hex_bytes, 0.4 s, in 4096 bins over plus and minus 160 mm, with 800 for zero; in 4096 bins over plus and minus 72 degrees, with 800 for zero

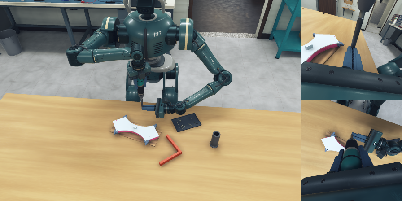R -87 874 964, 0 100 2, 93 0 38, 36. L -78 1050 964, -98 11 14, 14 0 99, 1. Base. Camera 1123, -3 72 70, 100 4 0

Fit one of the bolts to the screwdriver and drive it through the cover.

8038027B8800800800C297FD8087FA800800800FFA800800800
